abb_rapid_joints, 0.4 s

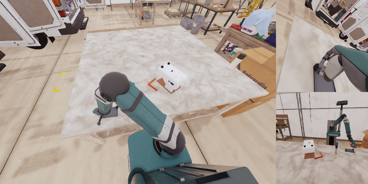R joints -53 42 118 -17 0, 366 426 41, 0 -1 -100, 60 80 0, 0, tips 19 41 106, 19 53 107, 7 45 63. Torso joints 617. Base. Camera 13 161 800, 59 -10 -80, -17 -99 0
MoveAbsJ [-52.6,41.7,118.0,-16.5,-0.4], vmax, fine, tool0;
g_MoveTo 0.0;
Set_thumb [18.6,41.1,105.8];
Set_index [19.5,53.3,107.3];
Set_middle [6.6,45.1,62.6];
Set_torso [617.2];
Set_base [0.0,0.0,0.0];

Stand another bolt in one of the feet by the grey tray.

MoveAbsJ [-53.8,44.8,113.5,-15.4,1.0], vmax, fine, tool0;
Set_thumb [18.9,43.7,104.4];
Set_index [19.7,50.1,105.3];
Set_middle [6.6,45.3,63.2];
